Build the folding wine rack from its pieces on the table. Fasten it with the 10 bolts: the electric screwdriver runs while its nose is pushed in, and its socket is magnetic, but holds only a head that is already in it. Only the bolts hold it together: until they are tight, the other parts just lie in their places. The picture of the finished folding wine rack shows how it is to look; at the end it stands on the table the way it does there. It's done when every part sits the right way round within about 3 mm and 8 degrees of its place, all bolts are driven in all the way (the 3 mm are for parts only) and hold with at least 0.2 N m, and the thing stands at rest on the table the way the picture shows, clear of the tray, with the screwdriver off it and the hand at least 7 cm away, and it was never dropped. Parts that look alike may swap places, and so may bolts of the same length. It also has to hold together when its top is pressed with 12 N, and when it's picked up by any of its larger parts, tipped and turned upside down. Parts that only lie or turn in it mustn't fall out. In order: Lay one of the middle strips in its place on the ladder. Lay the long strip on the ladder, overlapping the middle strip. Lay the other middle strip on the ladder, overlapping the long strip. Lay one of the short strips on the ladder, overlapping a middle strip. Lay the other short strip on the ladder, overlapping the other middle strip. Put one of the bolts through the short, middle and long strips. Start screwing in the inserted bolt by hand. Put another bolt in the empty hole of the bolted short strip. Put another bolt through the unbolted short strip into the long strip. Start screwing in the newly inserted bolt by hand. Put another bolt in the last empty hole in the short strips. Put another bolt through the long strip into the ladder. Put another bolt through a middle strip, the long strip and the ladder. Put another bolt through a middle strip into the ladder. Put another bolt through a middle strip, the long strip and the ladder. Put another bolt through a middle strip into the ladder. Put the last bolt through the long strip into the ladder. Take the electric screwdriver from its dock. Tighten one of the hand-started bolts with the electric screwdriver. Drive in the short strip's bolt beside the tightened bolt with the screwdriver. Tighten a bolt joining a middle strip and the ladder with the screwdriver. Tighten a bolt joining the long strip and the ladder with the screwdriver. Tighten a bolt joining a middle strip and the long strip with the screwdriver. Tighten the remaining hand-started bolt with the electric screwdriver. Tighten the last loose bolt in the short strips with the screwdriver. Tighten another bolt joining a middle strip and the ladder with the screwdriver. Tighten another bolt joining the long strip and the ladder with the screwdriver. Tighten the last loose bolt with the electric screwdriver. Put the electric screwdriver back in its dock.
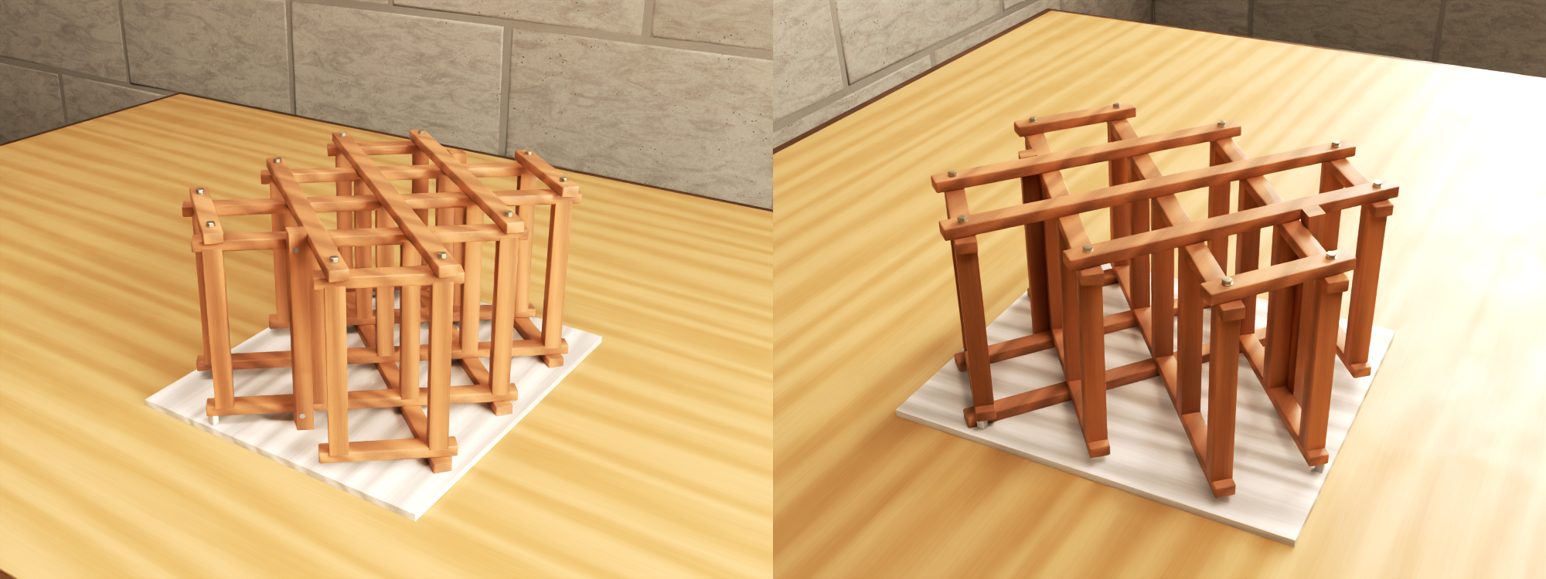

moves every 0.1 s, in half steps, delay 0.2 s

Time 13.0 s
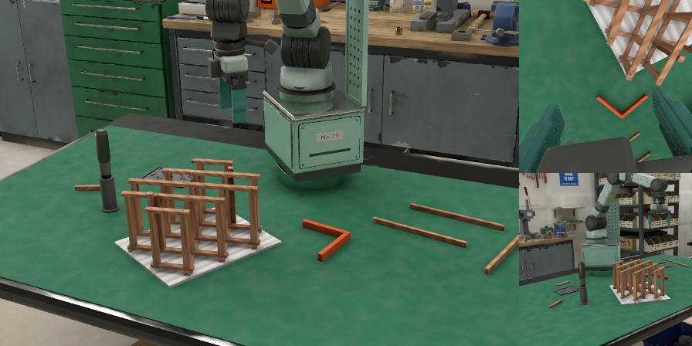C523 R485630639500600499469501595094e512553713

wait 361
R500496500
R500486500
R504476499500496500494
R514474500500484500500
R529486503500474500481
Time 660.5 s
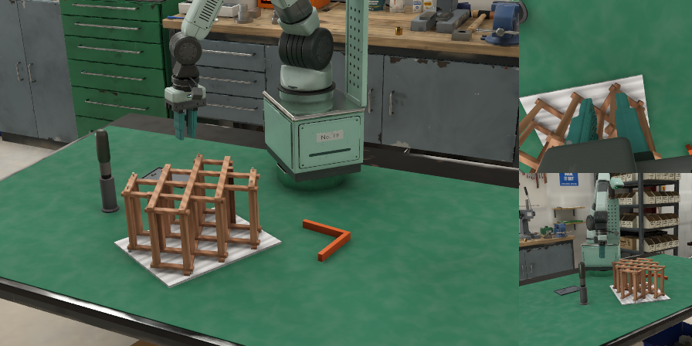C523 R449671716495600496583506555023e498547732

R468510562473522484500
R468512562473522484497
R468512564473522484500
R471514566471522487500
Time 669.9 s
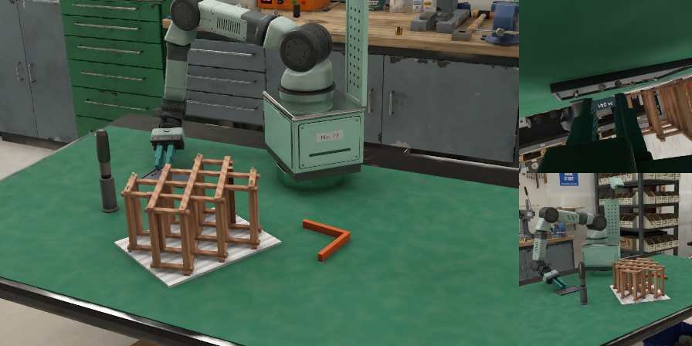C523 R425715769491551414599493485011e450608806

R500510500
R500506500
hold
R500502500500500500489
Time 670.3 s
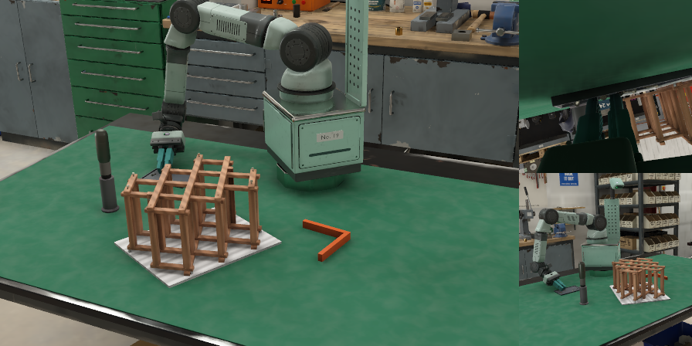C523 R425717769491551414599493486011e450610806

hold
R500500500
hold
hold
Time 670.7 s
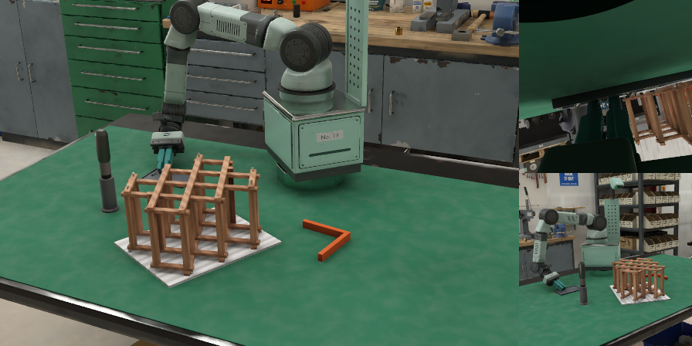C523 R425717769491551414599493486006e450610806

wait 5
Re512498520
hold
hold
hold
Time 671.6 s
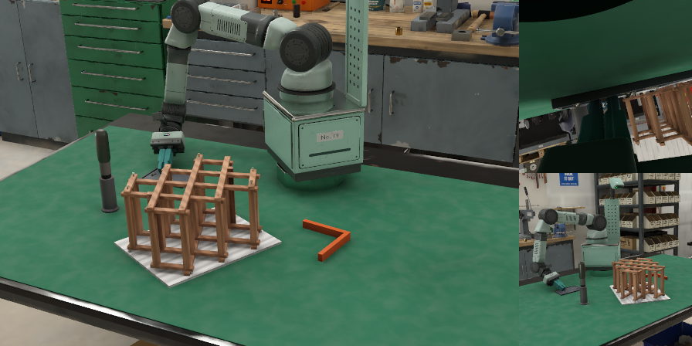C523 R425717769491551414599493486006e451610808

hold
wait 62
R500496500
R500486500
R500468500504498499500
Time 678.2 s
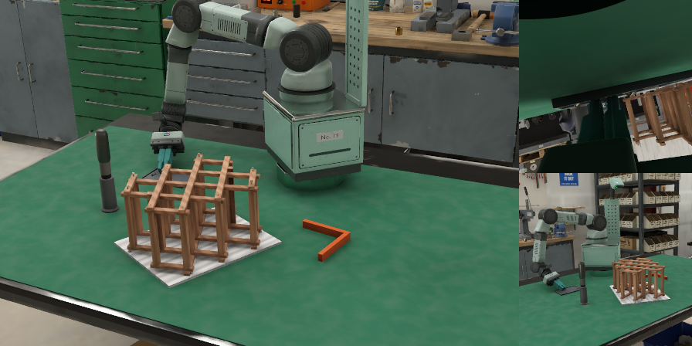C523 R425717769491551414599493486006e451610808

R502446500512490500500
R503428495520484501500
R506422487527478502500
R508424476529476501500
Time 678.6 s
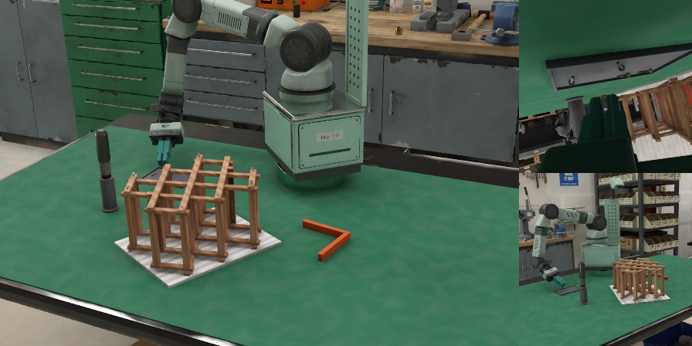C523 R425707769496558418599494491006e452597803

R508432464529474503500
R506446454529474505500
R507458444529474505500
R507468436530476507500
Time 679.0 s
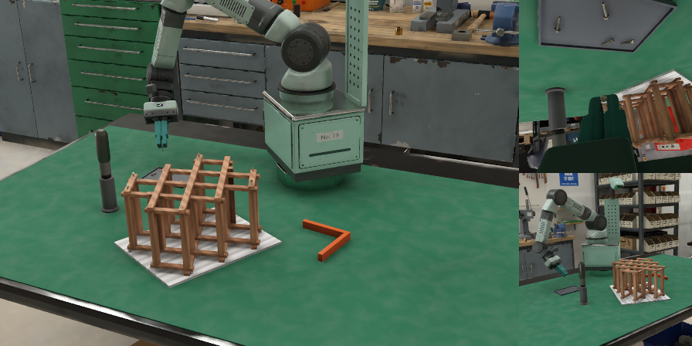C523 R427693762507573432600497508006e456577786

R510472431528476507500
R510474431526476510500
R510474429526474512500
R510476431526474512500
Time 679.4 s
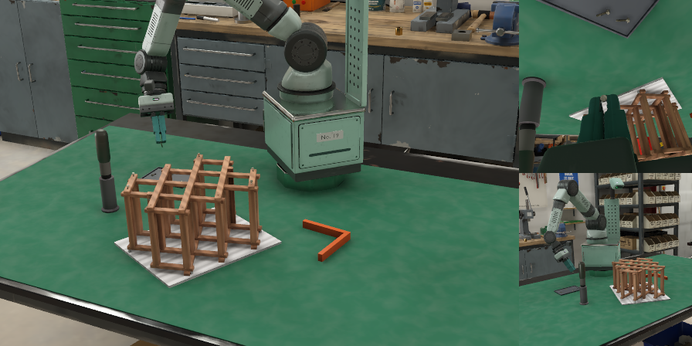C523 R429686748513586451597500525006e462566768

R511476433527476514500
R510476431525476516500
R512476431525474516500
R513478433523474516500
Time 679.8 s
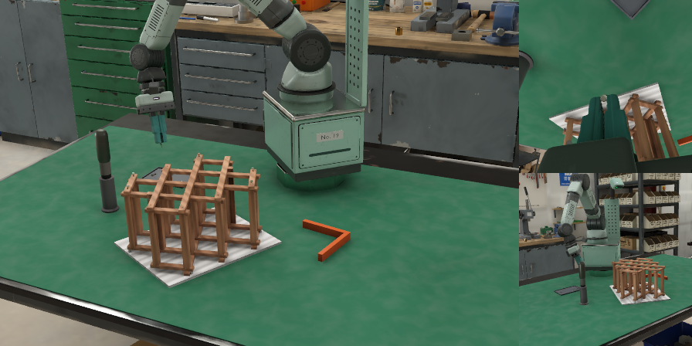C523 R431681733511595470590503543006e470558751

R512478431521474519500
R514480431522476521500
R514480429522474521500
R514480431520474521500
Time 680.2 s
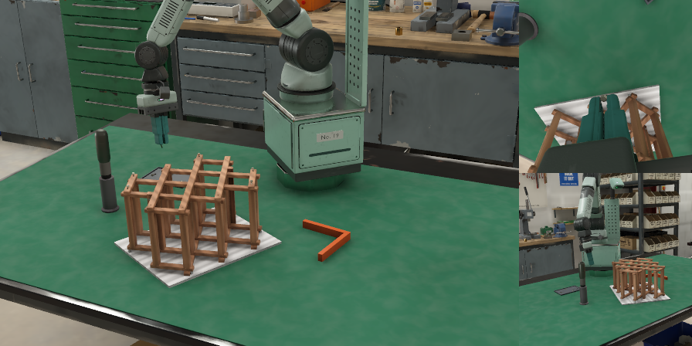C523 R433677721503599485582506557006e478555741

R516480428518474523500
R518482428518476523500
R518484428516474524500
R518484428516474524500
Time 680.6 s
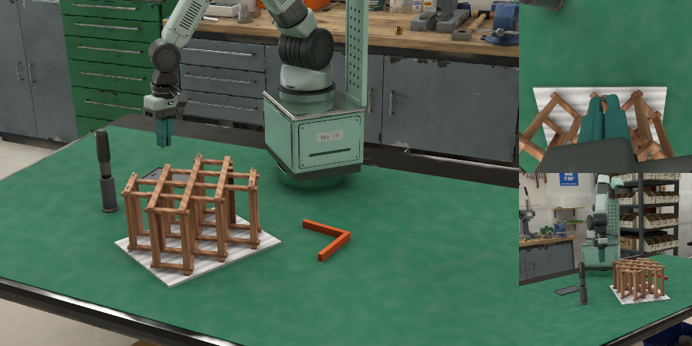C523 R437673706489599498569509572006e491553727

R518484430515474526500
R517488436512476524500
R514492443512476522500
R511500458509482519500
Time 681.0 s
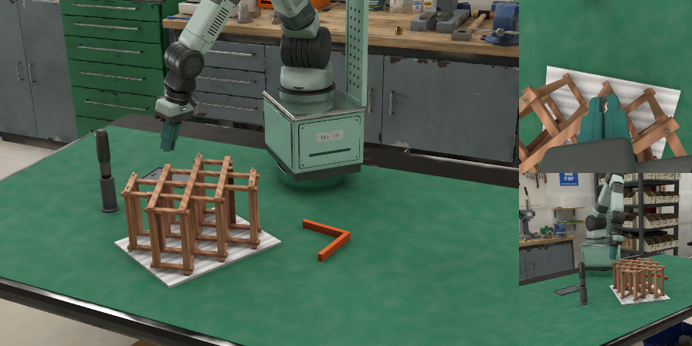C523 R441669690470595505550511586006e509554712

R506512477506490511500
R501518496
R498512500
hold
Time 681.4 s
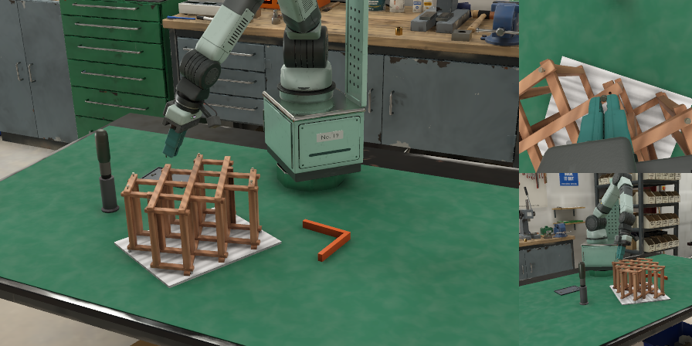C523 R442671684461592507542511590006e515557706

R500502500
hold
hold
hold
hold
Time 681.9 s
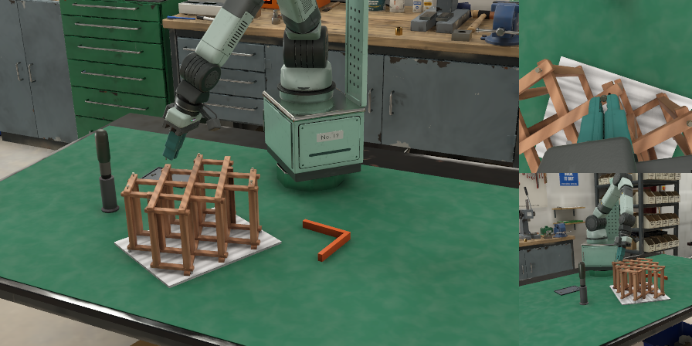C523 R442672684461592507542511590006e515558705

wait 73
R500504500
R502512502500498500500
R502518502
R502518502
R500512500
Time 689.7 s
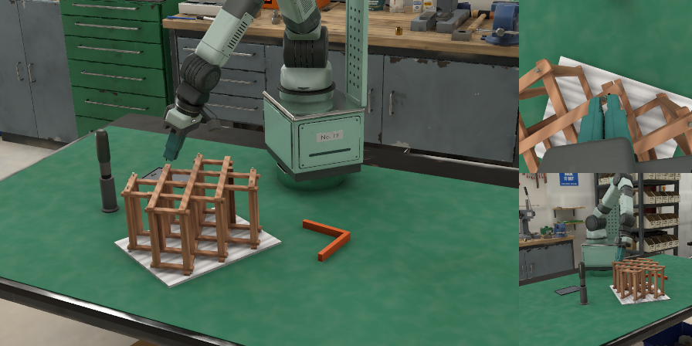C523 R443673684461592507541511590006e515559705

hold
hold
hold
hold
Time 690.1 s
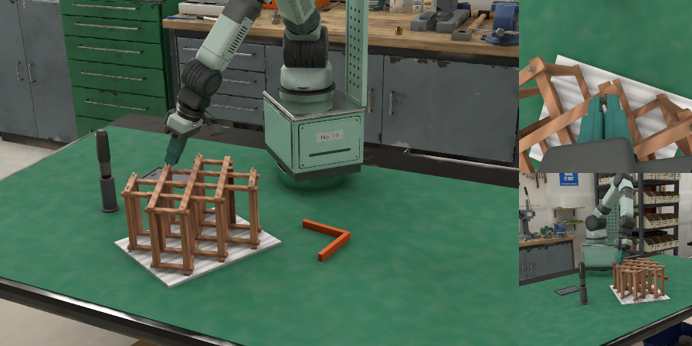C523 R443675684461592507541511591006e514560704

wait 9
R500502500
R500506500
R500510500
R500510500
R500510500
R500510500
